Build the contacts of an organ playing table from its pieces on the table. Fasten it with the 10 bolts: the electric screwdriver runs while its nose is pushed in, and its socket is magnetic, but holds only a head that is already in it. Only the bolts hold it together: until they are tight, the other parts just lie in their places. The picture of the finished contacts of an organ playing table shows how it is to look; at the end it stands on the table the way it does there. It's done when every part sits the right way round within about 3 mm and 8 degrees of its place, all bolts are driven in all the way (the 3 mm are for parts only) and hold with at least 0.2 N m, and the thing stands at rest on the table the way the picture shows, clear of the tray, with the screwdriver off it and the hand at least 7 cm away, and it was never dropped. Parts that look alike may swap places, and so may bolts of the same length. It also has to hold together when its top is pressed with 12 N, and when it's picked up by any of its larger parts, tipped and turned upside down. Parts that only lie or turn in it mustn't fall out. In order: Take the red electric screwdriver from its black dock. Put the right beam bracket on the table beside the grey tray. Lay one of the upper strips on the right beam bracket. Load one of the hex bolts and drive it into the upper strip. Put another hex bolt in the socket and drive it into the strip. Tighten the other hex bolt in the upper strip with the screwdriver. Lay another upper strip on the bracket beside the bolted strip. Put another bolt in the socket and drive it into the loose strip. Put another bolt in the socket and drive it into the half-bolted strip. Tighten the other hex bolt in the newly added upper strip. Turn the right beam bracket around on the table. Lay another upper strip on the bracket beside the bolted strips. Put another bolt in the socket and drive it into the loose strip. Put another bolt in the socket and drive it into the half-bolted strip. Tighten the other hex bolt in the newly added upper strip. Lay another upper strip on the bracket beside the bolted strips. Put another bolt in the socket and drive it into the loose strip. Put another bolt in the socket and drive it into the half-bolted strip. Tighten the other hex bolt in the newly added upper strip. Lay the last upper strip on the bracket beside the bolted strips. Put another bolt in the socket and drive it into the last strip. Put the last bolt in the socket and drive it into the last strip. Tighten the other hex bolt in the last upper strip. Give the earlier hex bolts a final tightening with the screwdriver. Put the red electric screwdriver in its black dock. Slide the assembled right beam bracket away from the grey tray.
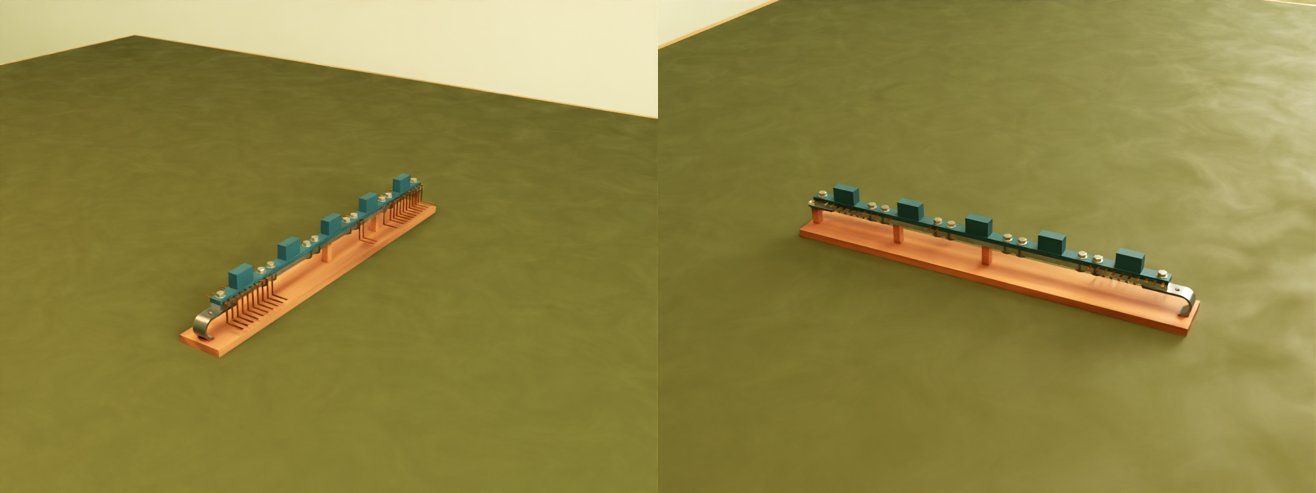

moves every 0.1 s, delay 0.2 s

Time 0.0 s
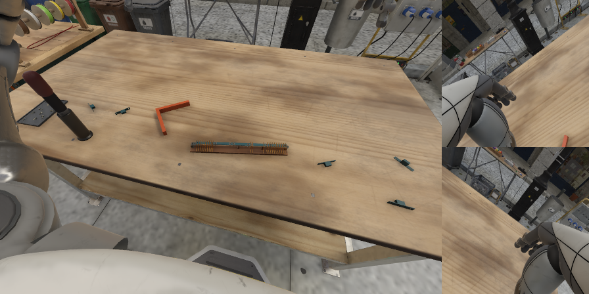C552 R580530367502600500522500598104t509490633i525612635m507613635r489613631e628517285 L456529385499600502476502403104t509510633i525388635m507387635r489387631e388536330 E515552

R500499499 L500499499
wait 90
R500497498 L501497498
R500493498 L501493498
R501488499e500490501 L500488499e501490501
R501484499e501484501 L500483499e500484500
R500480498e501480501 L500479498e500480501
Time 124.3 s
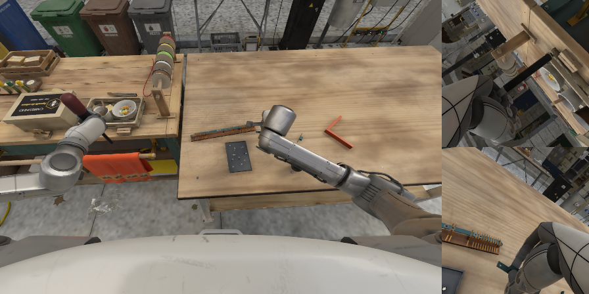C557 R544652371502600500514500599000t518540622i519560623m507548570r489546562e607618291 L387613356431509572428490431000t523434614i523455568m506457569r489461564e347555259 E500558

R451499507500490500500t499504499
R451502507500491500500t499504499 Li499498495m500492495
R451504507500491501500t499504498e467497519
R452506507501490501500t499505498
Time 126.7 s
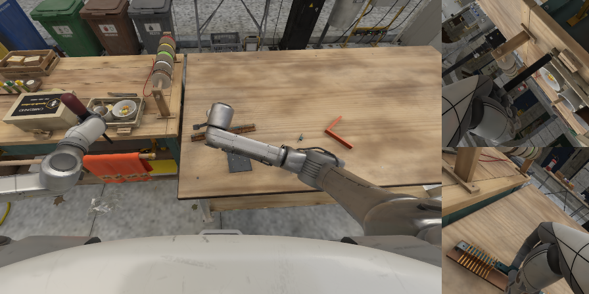C557 R493660379502600500479500598000t518540622i519560623m507548570r489546562e574618310 L387613356431509572428490431000t523434614i522455569m506457569r489461564e347555259 E500558

Rt499505498 Lt501496497
Rt499504499
Rt499504499
Rt499504499
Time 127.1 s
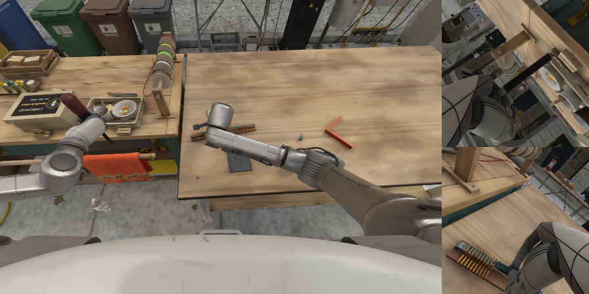C557 R493660379502600500479500598000t518540622i519560623m507548570r489546562e574618310 L387613356431509572428490431000t523434614i522455569m506457569r489461564e347555259 E500558

Rt499505498 Li499498495
Rt499505498
Rt499505498 Lm499492496
Rt499504499
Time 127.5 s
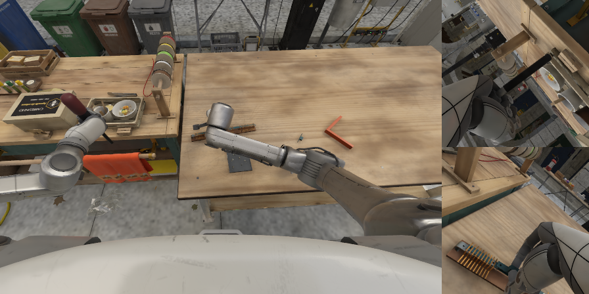C557 R493660379502600500479500598000t518540622i519560623m507548570r489546562e574618310 L387613356431509572428490431000t523433614i522455569m506457569r489461564e347555259 E500558

Rt499504499
Rt499504499 Li500498495
Rt499505498
Rt499505498
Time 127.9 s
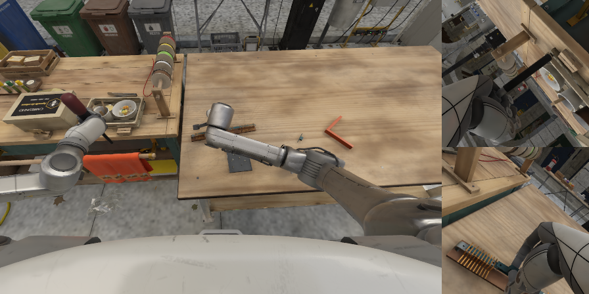C557 R493660379502600500479500598000t518540622i519560623m507548570r489546562e574618310 L387613356431509572428490431000t523433614i522455569m505457569r489461564e347555259 E500558

Rt499505498
Rt499504499
Rt499504499 Lm500492496
Rt499504499
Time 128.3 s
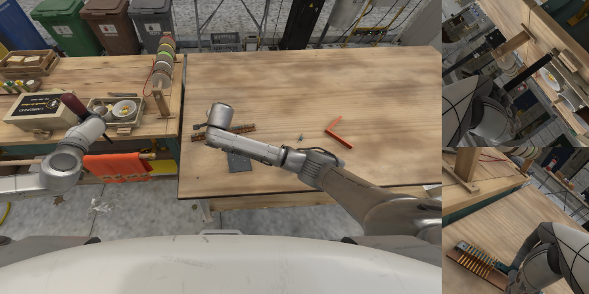C557 R493660379502600500479500598000t518540622i519560623m507548570r489546562e574618310 L387613356431509572428490431000t523433614i522455569m505457569r489461564e347555259 E500558

Rt499505498
Rt499505498
Rt499505498
Rt499504499 Lm501492496
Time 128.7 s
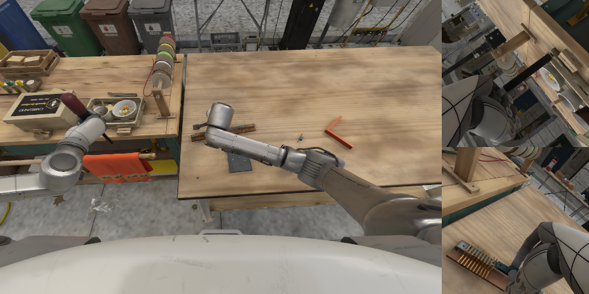C557 R493660379502600500479500598000t518540622i519560623m507548570r489546562e574618310 L387613356431509572428490431000t523433614i522455569m506457569r489461564e347555259 E500558

Rt499504499
Rt499504499 Lr500493493
Rt499505498
Rt499505498
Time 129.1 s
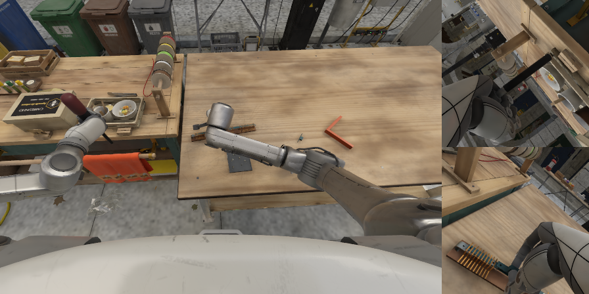C557 R493660379502600500479500598000t518540622i519560623m507548570r489546562e574618310 L387613356431509572428490431000t523433614i522455569m506457569r489461564e347555259 E500558

Rt499505498
Rt499505498 Lm499492496
Rt499504499
Rt499504499
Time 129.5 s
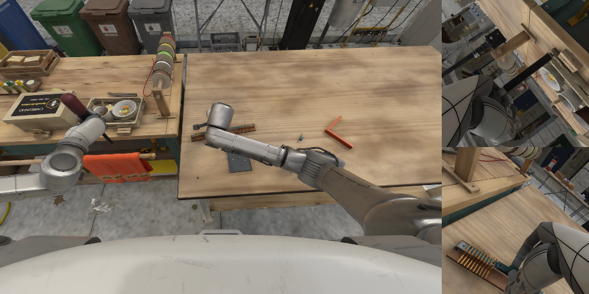C557 R493660379502600500479500598000t518540622i519560623m507548570r489546562e574618310 L387613356431509572428490431000t523433614i522455569m507457569r490461564e347555259 E500558

Rt499504499
Rt499505498 Lr499493493
R501500499t499505498
R501501499501501501500t499505498
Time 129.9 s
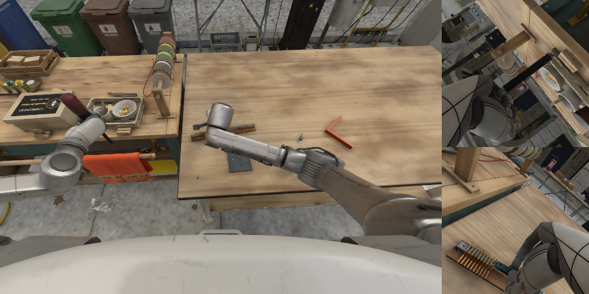C557 R493660379502600500479500598000t518540622i519560623m507548570r489546562e574618310 L387613356431509572428490431000t523433614i522455569m506457569r490461564e347555259 E500558

R501502499501502501500t499504498
R501502499t499504499 Li500498495
R501501499500501500500t499504499
R501501499t499505499
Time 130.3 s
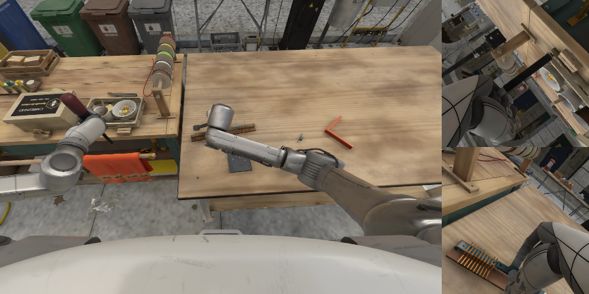C557 R493661379501600501480499598000t518540622i519560623m507548570r489546562e574619309 L387613356431509572428490431000t523433614i522455569m506457569r490461564e347555259 E500558

R501501499t499505498
R501501499t499505498
Rt499505498
Rt499504499
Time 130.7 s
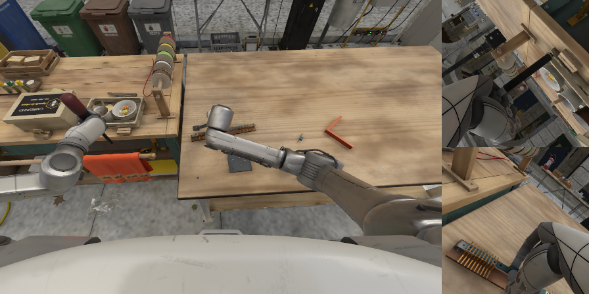C557 R493662379501600501481500598000t518540622i519560623m507548570r489546562e573619309 L387613356431509572428490431000t523433614i522455569m506457569r490461564e347555259 E500558

Rt499504499
Rt499504499
Rt499505499
Rt499505499
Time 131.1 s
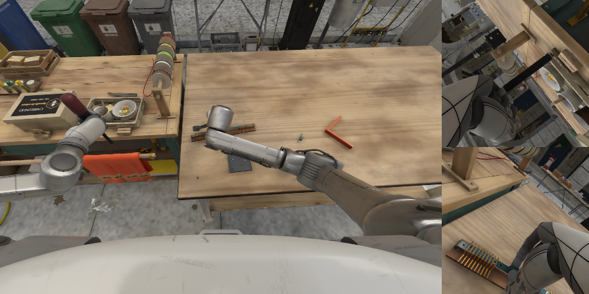C557 R493662379501600501481500598000t518540622i519560623m507548570r489546562e573619309 L387613356431509572428490431000t523433614i522455569m506457569r490461564e347555259 E500558

Rt499505499
Rt499505498 Lm500492496
Rt499505498
Rt499505498
Rt499504499
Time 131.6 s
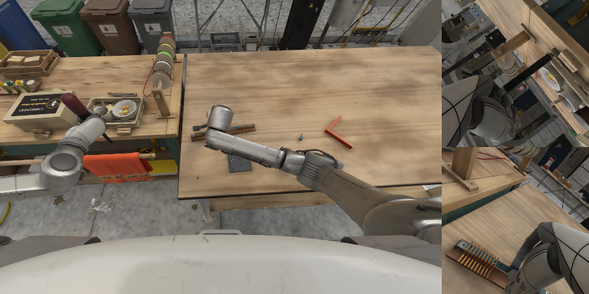C557 R493662379501600501481500598000t518540622i519560623m507548570r489546562e573619309 L387613356431509572428490431000t523433614i522455569m506457569r490461564e347555259 E500558

Rt499504499
Rt499504499
Rt499505499
Rt499505499
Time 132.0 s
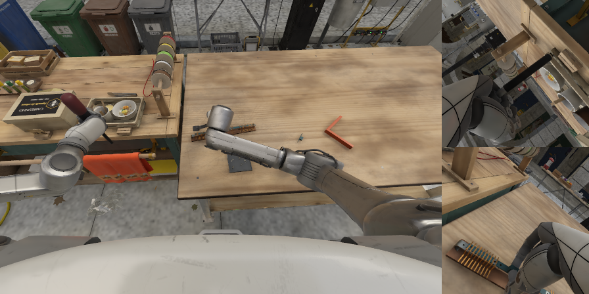C557 R493662379501600501481500598000t518540622i519560623m507548570r489546562e573619309 L387613356431509572428490431000t523433614i522455569m506457569r490461564e347555259 E500558

Rt499505499
Rt499505498 Lr499493493
Rt499505498
Rt499505498
Rt499504499
Rt498504499i500497499
Rt498505499
